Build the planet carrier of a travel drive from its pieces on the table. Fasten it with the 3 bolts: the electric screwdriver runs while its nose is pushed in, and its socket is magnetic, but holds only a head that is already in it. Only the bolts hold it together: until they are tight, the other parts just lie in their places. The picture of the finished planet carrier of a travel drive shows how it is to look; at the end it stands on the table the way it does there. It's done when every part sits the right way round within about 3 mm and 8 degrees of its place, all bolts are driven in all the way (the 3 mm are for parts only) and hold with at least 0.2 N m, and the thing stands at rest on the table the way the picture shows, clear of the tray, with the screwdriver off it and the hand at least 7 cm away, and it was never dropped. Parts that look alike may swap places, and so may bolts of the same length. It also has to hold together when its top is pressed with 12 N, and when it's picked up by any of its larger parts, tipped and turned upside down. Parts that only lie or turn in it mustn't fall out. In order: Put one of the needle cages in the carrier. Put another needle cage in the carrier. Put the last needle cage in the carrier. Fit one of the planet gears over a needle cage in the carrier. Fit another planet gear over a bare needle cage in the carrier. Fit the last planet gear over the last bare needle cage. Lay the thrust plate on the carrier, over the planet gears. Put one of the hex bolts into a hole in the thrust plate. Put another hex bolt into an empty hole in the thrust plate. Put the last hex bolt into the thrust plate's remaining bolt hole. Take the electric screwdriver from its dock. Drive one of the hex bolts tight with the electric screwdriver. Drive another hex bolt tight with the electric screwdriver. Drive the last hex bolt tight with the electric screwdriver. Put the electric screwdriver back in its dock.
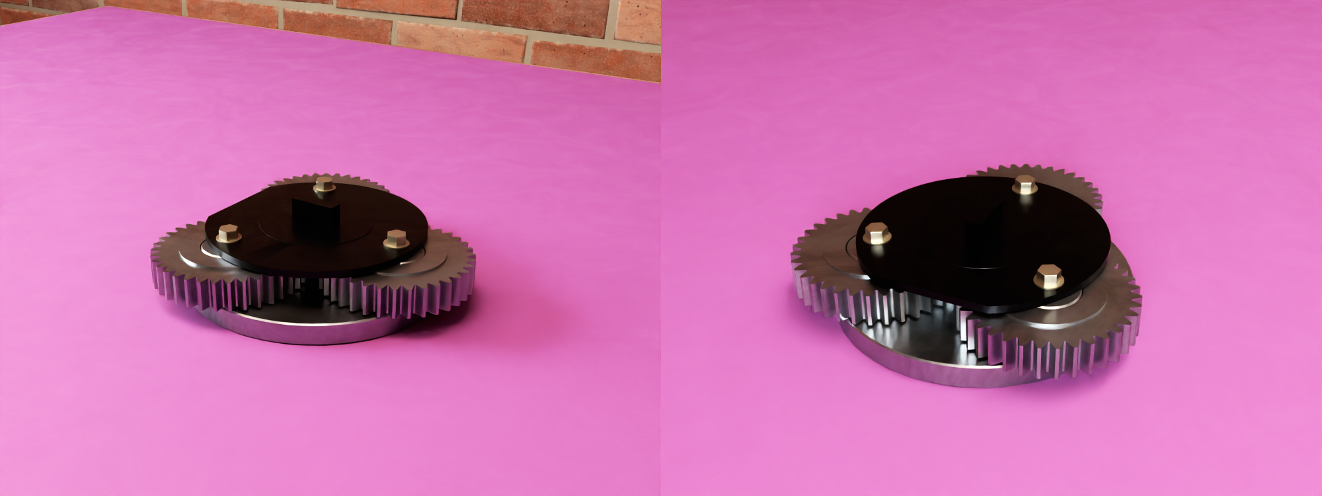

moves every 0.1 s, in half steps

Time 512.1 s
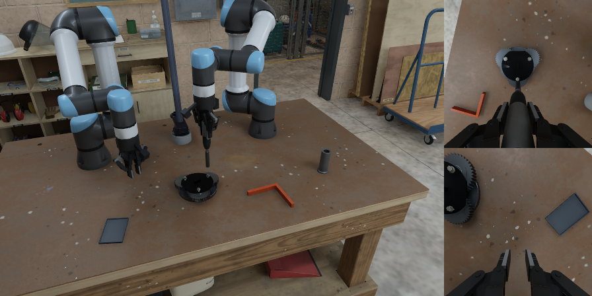C532 R418671488500600501436501423024 L483647514500600500437500578034

L500504500
L501510498
L500520496
L498526495
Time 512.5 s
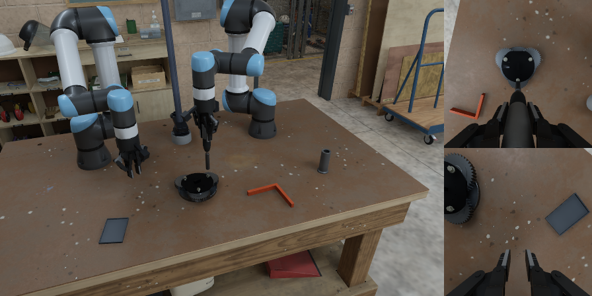C532 R418671488500600501436501423024 L483650513500600500437500577034

L497528497
L499524497
L499516497
L498512499
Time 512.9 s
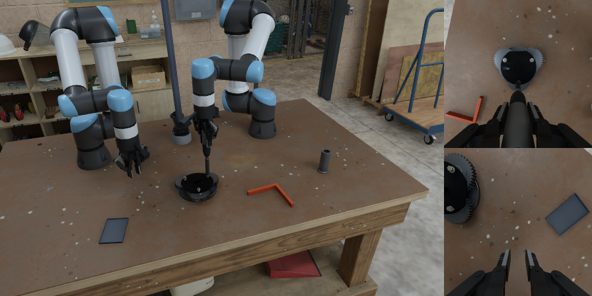C532 R418671488500600501436501423024 L482655513500600500437500577034

L498506499
hold
hold
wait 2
L500500500
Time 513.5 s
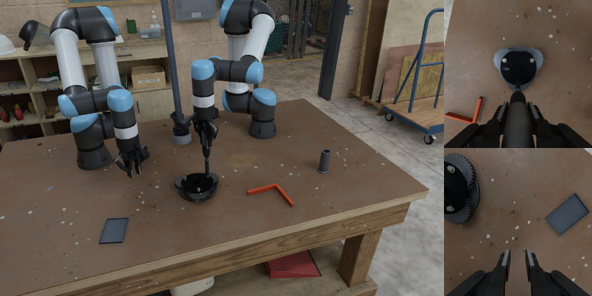C532 R418671488500600501436501423024 L482656513500600500437500578034

L500506500
L500510500
L500512500
L502514501
